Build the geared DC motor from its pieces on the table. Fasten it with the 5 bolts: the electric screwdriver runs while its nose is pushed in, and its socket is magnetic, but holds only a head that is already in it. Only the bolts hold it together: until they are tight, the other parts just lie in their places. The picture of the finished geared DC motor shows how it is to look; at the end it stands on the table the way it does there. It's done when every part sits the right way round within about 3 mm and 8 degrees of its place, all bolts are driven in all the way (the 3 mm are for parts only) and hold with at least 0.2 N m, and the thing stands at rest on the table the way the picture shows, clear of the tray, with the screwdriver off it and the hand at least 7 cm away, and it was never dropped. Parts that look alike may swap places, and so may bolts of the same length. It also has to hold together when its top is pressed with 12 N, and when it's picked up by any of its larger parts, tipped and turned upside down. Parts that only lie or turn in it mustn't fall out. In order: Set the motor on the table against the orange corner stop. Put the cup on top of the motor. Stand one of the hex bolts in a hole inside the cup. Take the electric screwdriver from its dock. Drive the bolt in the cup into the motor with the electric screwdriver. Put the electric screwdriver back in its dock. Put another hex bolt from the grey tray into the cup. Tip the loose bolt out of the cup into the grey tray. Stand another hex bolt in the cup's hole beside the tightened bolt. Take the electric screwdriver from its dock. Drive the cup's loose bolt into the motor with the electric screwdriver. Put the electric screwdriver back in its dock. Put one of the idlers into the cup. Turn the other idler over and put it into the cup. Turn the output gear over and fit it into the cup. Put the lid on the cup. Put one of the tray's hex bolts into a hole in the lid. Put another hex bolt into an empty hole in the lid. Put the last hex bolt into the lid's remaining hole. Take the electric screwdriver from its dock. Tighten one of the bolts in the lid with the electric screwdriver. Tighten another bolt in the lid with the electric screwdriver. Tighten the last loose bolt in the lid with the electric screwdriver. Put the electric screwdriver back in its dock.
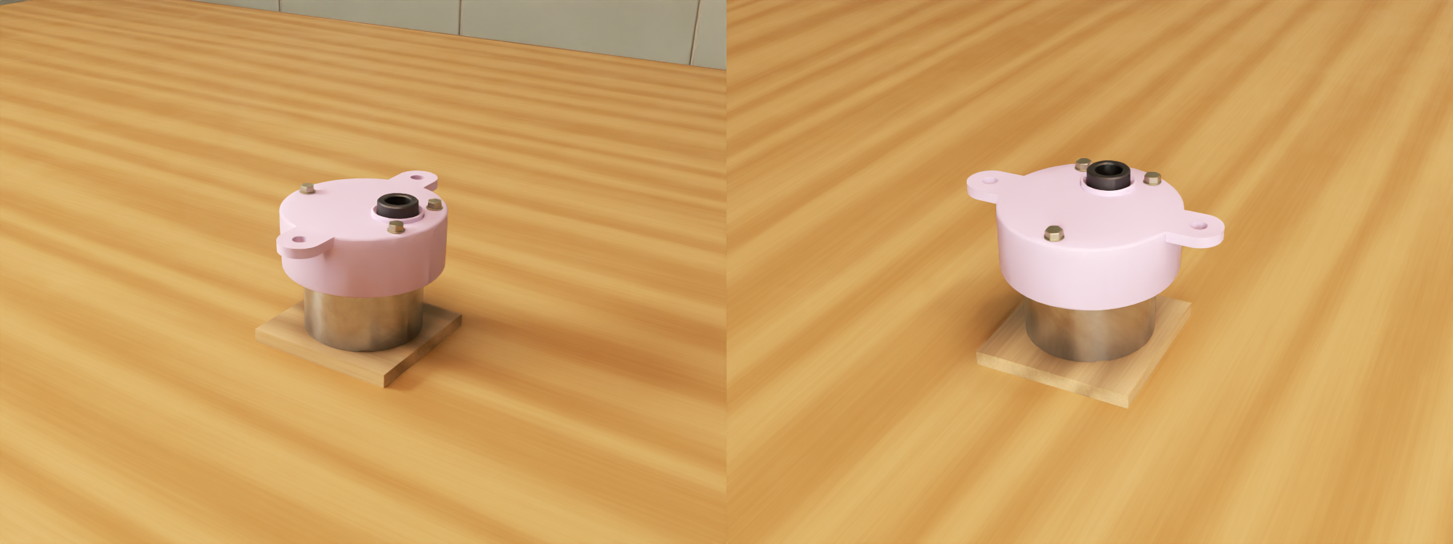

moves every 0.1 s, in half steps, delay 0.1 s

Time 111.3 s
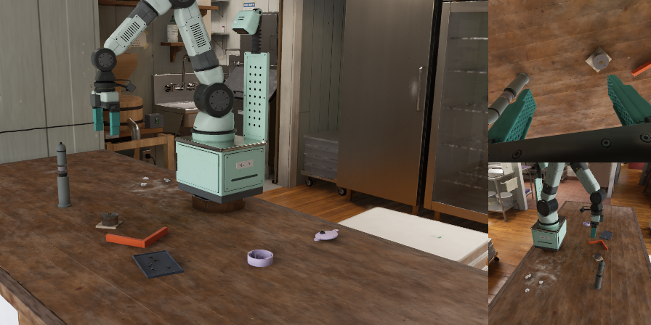C513 R390581689500600500568500427094e447470714

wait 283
R500502500500500500482
R501506496
R502518490500498500500
R504536480500494500500
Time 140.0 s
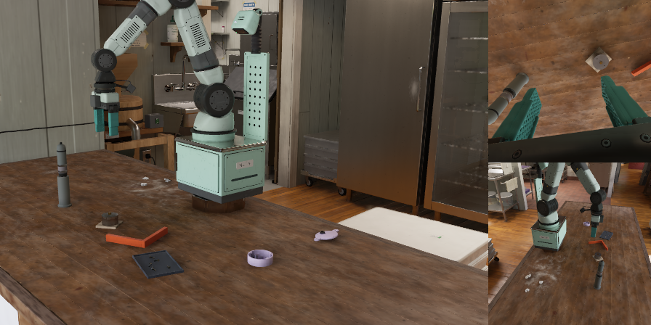C513 R390582689500600500568500427076e446470714

R508558469500492500500
R512578460500490500500
R514590454500488500500
R514594452500486500500
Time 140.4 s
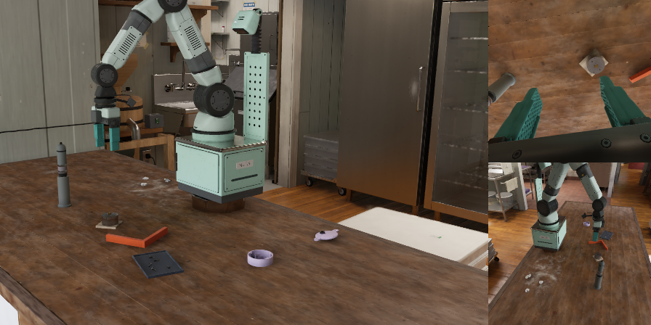C513 R392596682500600500572500431076e439473708

R512590451500488502500
R512590451500492502500
R510590453500492500500
R509590457498492500500
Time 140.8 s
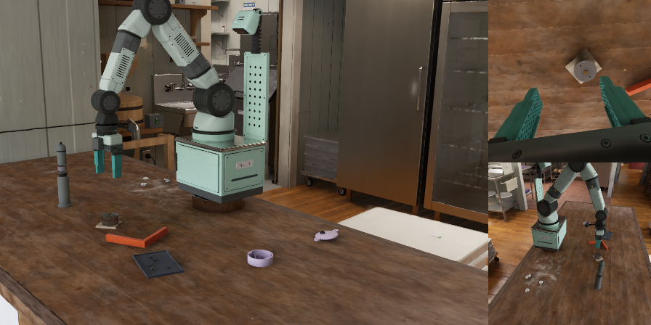C513 R394613673500600500577500436076e427483696

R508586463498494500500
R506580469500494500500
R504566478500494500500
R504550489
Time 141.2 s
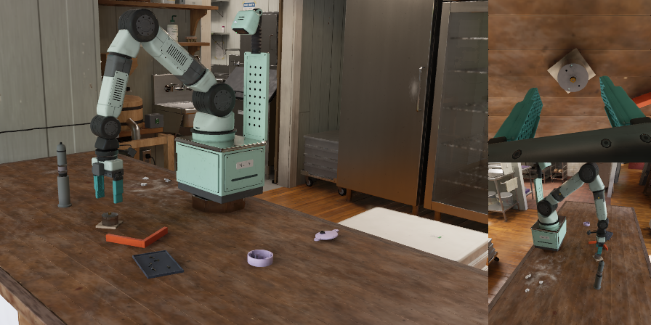C513 R395631665500600500580500440076e419497684

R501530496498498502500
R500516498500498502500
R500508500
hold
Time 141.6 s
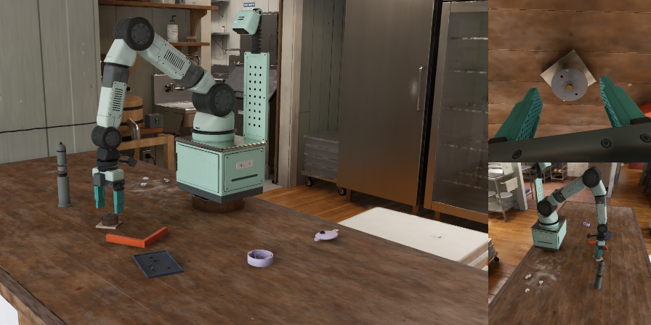C513 R396639663500600500582500442076e416503680

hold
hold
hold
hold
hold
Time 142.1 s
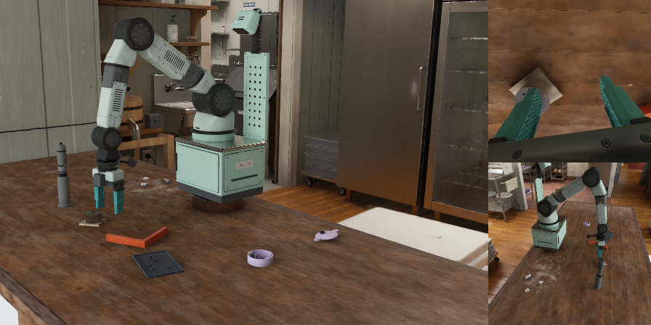C513 R396639663500600500582500442076e416503680

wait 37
R496500501
R489500504
R476498507
R465498511
R452500515
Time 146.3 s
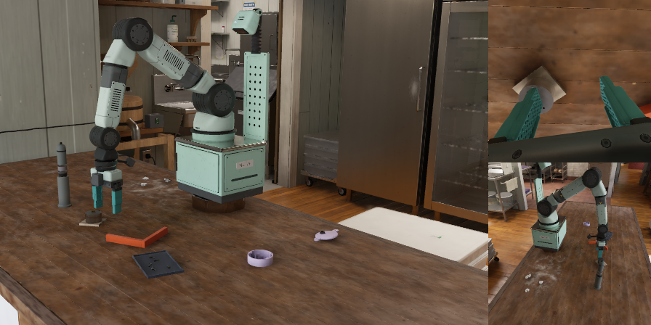C513 R394639664500600500582500442076e414503681

R449500518
R458502516
R469502512
R482500507
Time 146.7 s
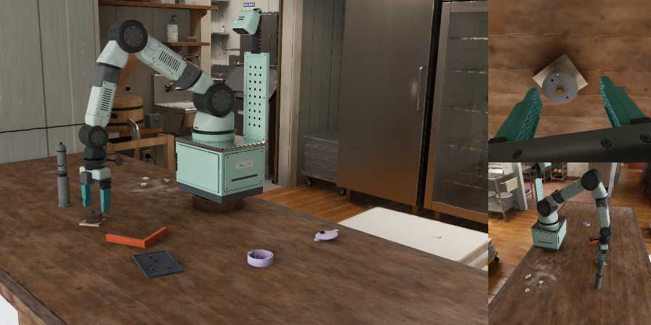C513 R384639667500600500582500442076e410505686

R489500502
hold
R500500500
hold
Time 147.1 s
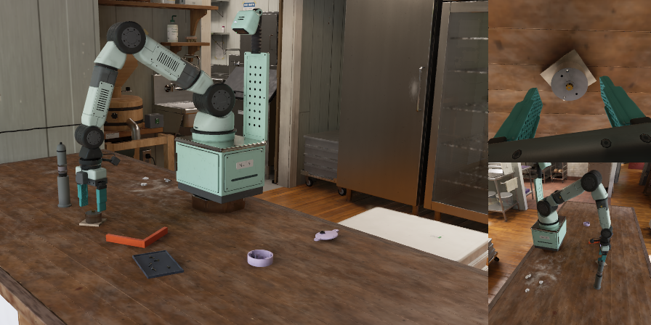C513 R381639668500600500582500442076e408506687

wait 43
R500504500
R500506502
R500508502
R500510502
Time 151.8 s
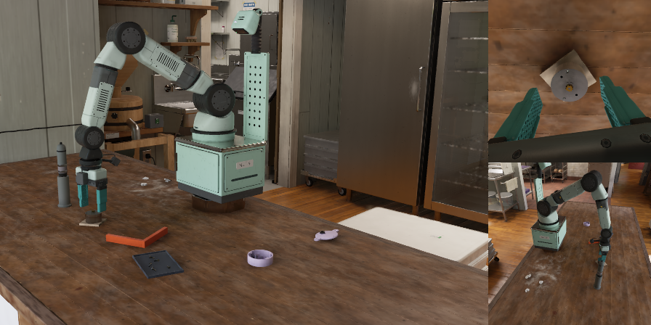C513 R381640668500600500582500442076e408506687

R502512500
R502510500
R500508502
R500508502
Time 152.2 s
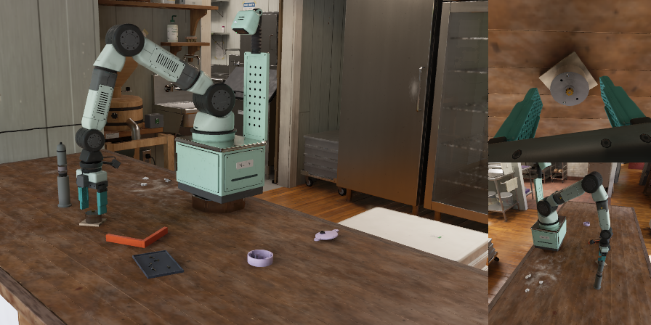C513 R381642668500600500582500442076e407508686

R500510502
R502510500
R500510500
R500510500
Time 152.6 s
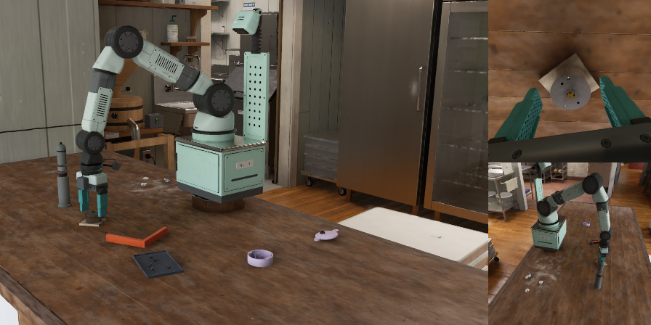C513 R381643669500600500582500442076e406509686

hold
hold
R500500498500500500460
R500500498500500500460
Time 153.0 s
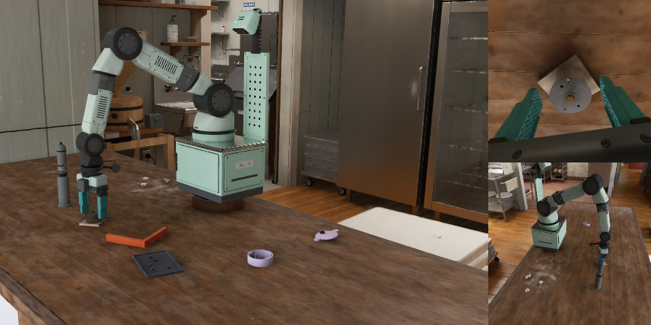C513 R381645669500600500582500442076e406510686

R500500500500500500460
R500500502500500500460
R500500500500500500460
R498500500500500500490
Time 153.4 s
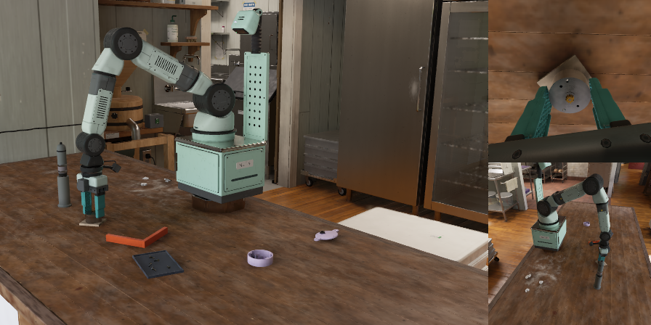C513 R382645669500600500582500442051e406510686

R498500500500500500490
R500500500500500500490
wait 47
R500498500
R500494500
R500486498
R505468495500504500500
R515452487500510500500
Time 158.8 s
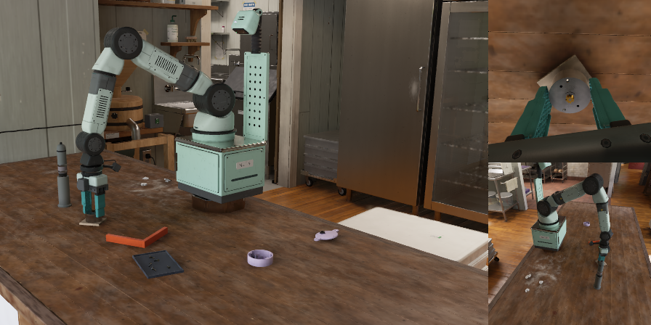C513 R382645669500600500582500442051e406509686

R537452471500522500500
R556464456500534500500
R570480449500540500500
R572492445500540500500
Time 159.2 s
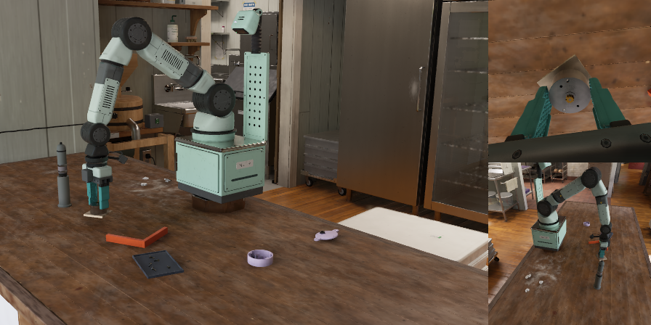C513 R389636663500600500572500430051e415502682

R577500444500530500500
R581504441498518500500
R579506445498500500500
R574508446500484500500
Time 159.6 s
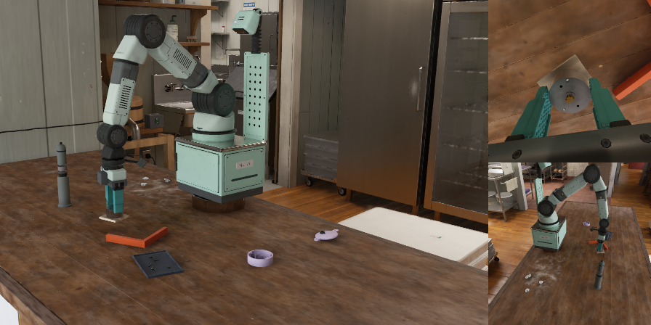C513 R403635653500600500556500417051e427500671

R567506450500480500500
R556504456500482500500
R541502468500486500500
R529502477500490500500
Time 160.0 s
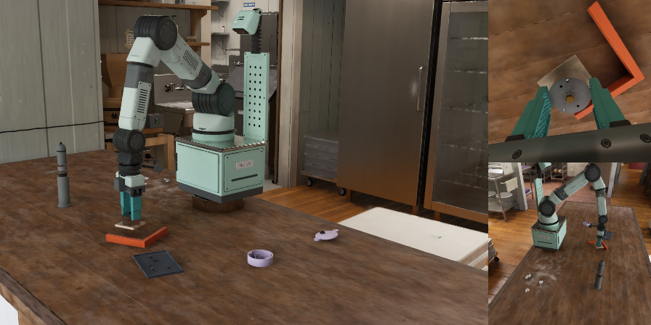C513 R419637641500600500564500423051e436502663

R517500487
R507500493500498500500
hold
R500498500
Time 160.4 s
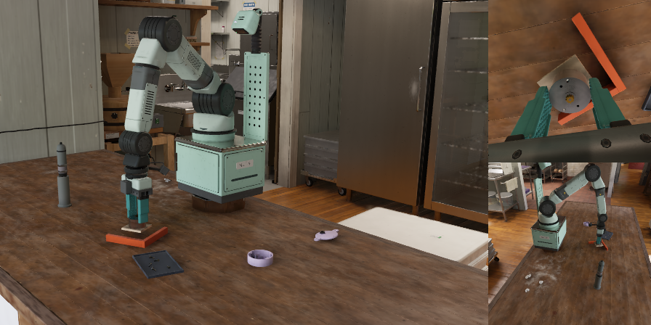C513 R423638637500600500567500426051e439502661

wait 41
R500500498
R501502494
R504510489
R505516485
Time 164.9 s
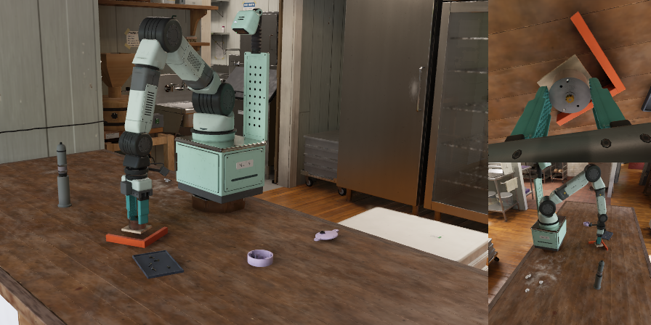C513 R423638636500600500568500426051e439503660

R505520485
R505520485
R505516487
R506512491
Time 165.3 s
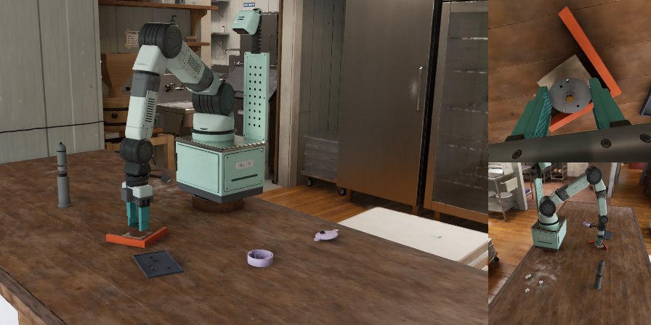C513 R424643633500600500568500426051e440507657

R501504494
R501502496
R503502496
R503502495
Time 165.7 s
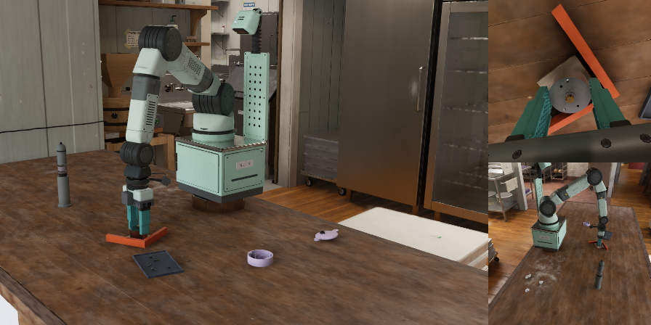C513 R425644632500600500568500426051e440509655

R503500495
R503500495
hold
R503500495
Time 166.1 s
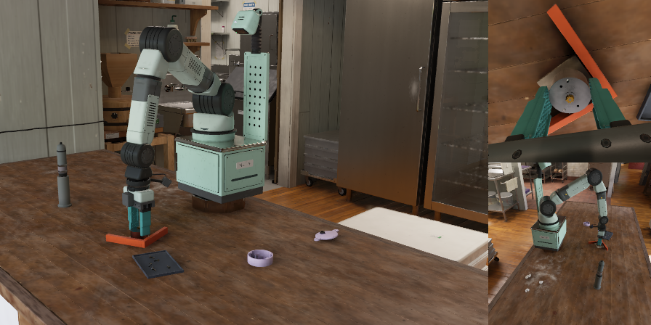C513 R425645631500600500568500426051e441510655

hold
hold
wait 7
R500502498500500500516
hold
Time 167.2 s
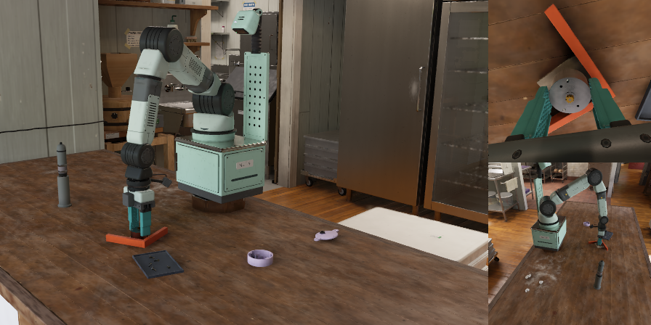C513 R426645631500600500568500426051e441510654

hold
hold
hold
hold
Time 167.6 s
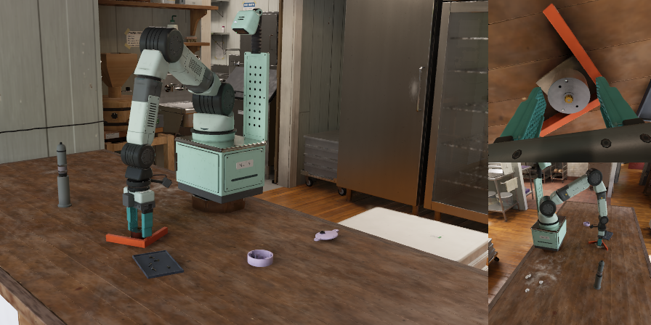C513 R426645630500600500568500426067e441510654

R500496500
R500488500
R500478500
R500472502
R498470502
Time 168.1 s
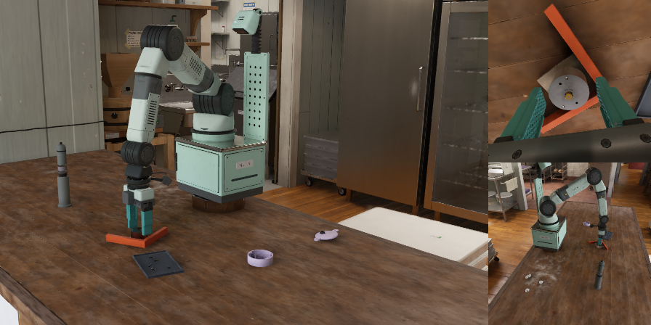C513 R426644630499600500568500426067e442508655

R498474500
R500480500
R502486500
R500492500
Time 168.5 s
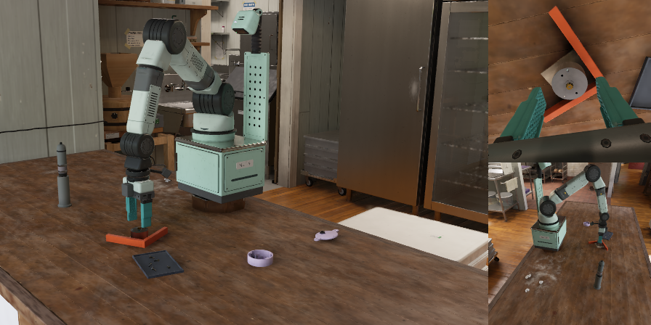C513 R425637631500600500568500426067e443504658

hold
hold
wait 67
R500500500500500500524
R502496498500498500500
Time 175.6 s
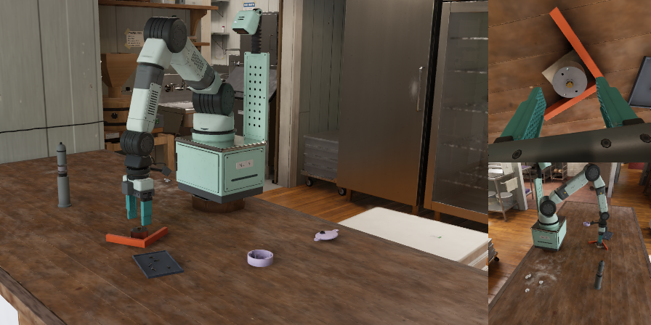C513 R425636631500600500568500426067e443503658

R502490498
R515476495500494500500
R533462490500488500500
R560458484500484500500
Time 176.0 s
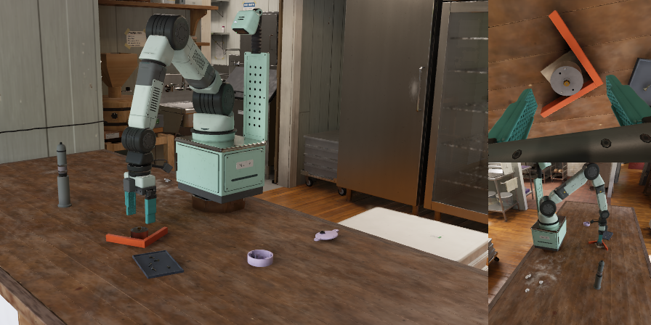C513 R428633630500600500570500429091e445501659

R582464478500482500500
R595474474500478500500
R600480471500478500500
R599486467500478500500
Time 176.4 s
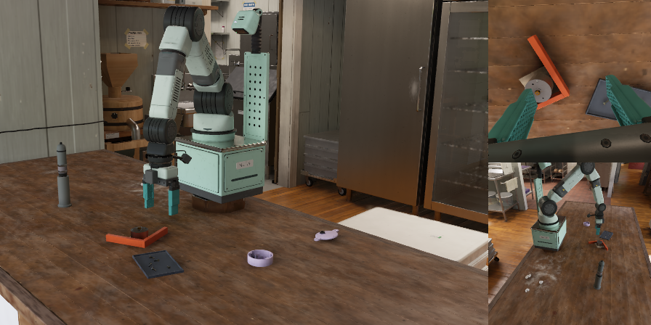C513 R445626625499600499580500440091e457495660

R598490461500478500500
R598494459500478498500
R597498456500480498500
R597502456500480500500
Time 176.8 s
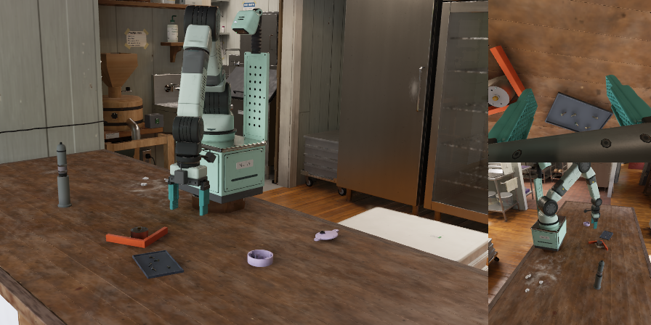C513 R466624617500600500588500453091e470495658

R596504458500478500500
R594506458500478500500
R593508456500478500500
R595514456500478500500
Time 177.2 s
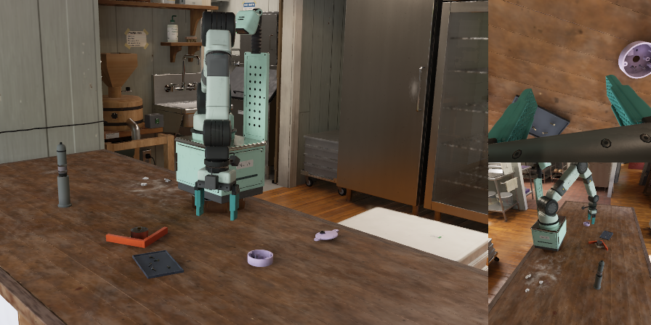C513 R486625607500600500594500467091e482499655

R592520460500478498500
R592532462500478498500
R585542464498480500500
R565550472498482500500
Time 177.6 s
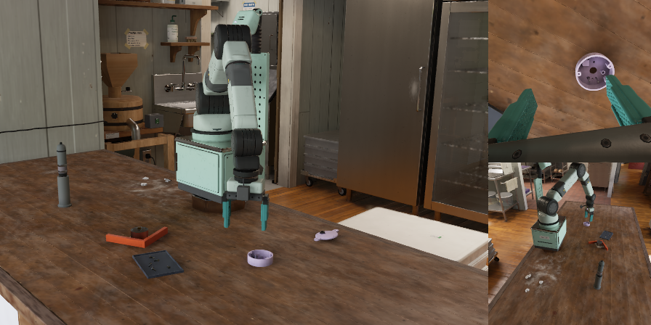C513 R505630599500600500598500483091e492507650

R547554481500484500500
R526550491500488500500
R511540496498492500500
R500524498
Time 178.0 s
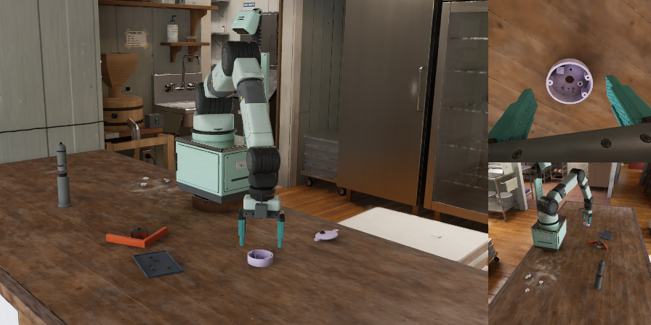C513 R514641595500600500600500493091e498519646

R500512500
hold
hold
hold
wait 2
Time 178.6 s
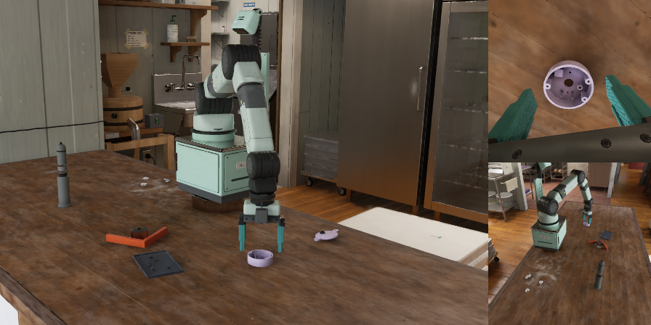C513 R514643595500600499600500494091e498521645

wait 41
R500502500
R498508500
R498510498
R498512498
R498510500
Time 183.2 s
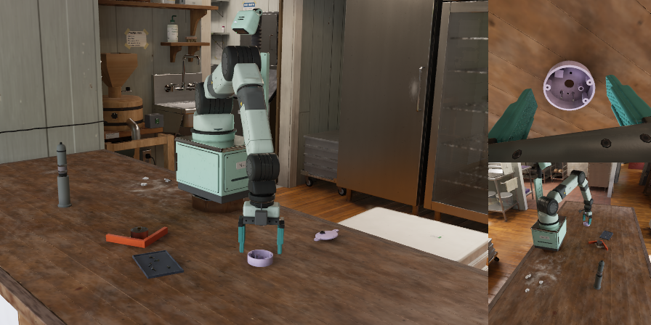C513 R514644595500600499600500494091e498522644

R498510500
R500510498
R500510498
R500510500
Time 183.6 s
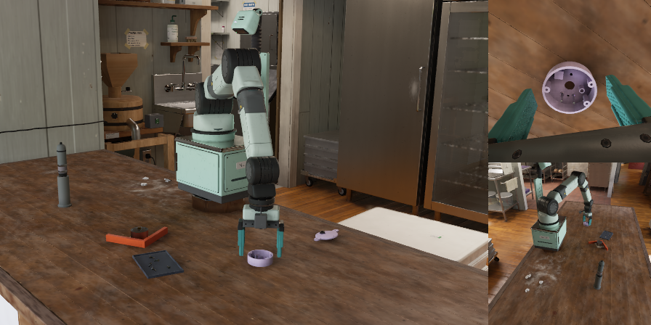C513 R513647595500600499600500494091e498524643

R500510502
R500512502
R500510500
R500508498
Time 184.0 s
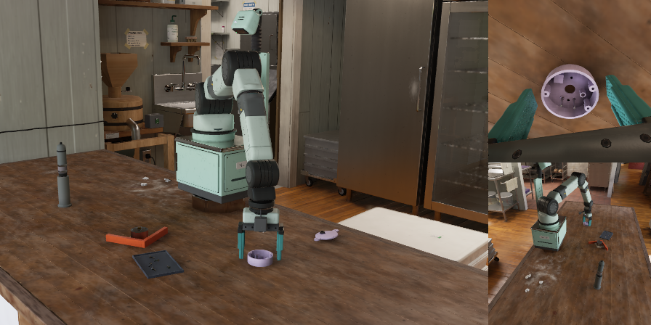C513 R513649595500600500600500494091e499525643

hold
R500500500
R500498500500500500460
R500500500500500500460
R500500500500500500460
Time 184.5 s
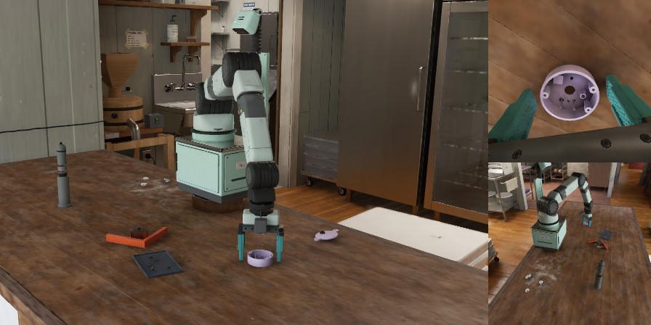C513 R513650595500600499600500494091e499526643

R500500500500500500460
R500500500500500500460
R500500500500500500490
R500500500500500500490
R500500500500500500490
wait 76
R500498500
R500494500
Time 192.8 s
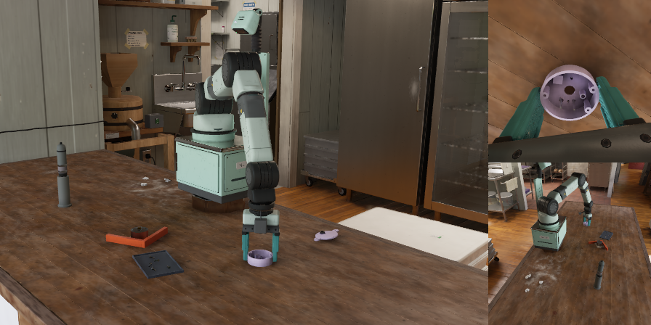C513 R513650595500600499600500494068e499526643

R498486500
R489466504
R476450509500498500500
R451452519500492500500
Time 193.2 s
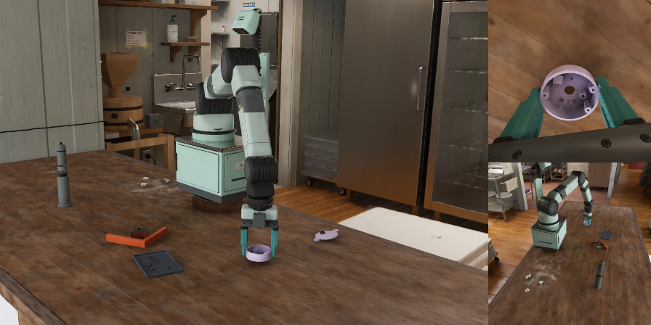C513 R512646595500600499600500494068e498523644

R429460528502486500500
R413470535502482500500
R410478539500480500500
R408484538500480500500
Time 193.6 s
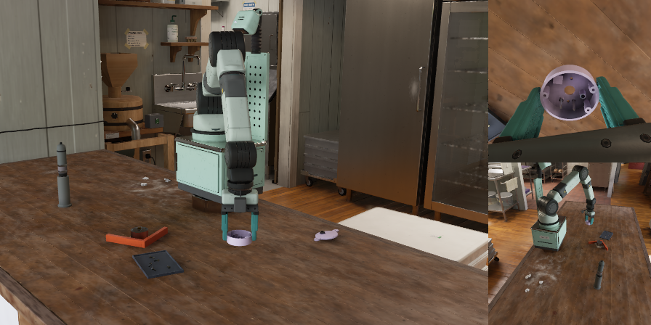C513 R497637602500600499600500504068e488512647

R407488536500482500500
R406492538502488500500
R410496539
R406498540500506500500
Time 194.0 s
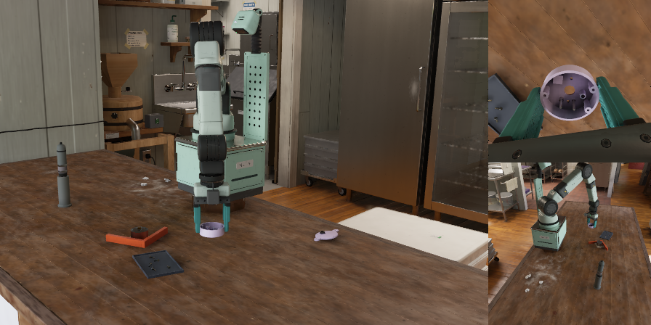C513 R477635610500600500599500515068e474506649

R408498538500516500500
R408496538500520500500
R411494537500520500500
R422496533500518500500
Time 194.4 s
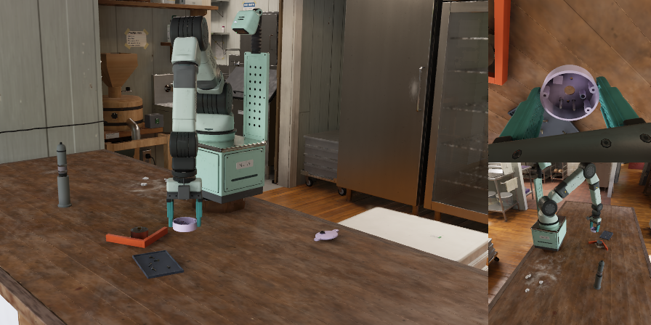C513 R458634618500600499600500505068e461502653

R436498526500514500500
R449498518500510500500
R467500514500508500500
R484500507
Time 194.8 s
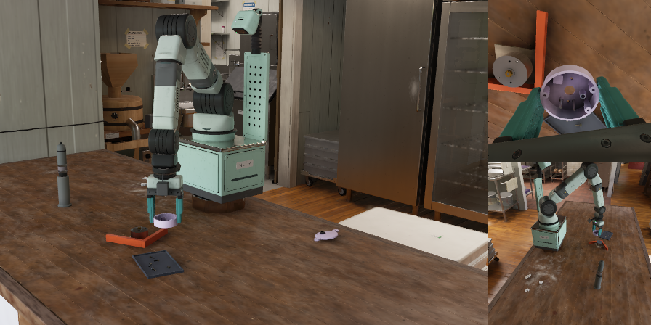C513 R446634623501600499600499495068e451501657

R493500503
hold
hold
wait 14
R496500501
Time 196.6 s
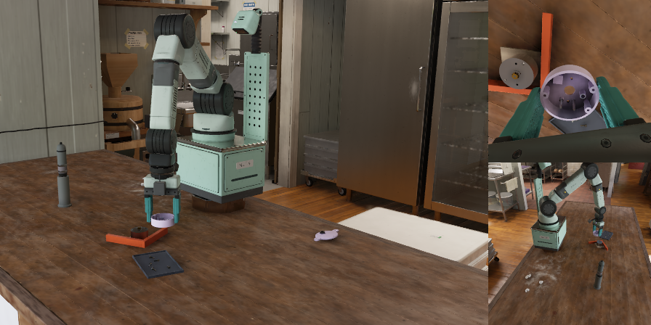C513 R444634624500600499600500494068e450501657

R489498504
R476498509
R462498517
R443500521
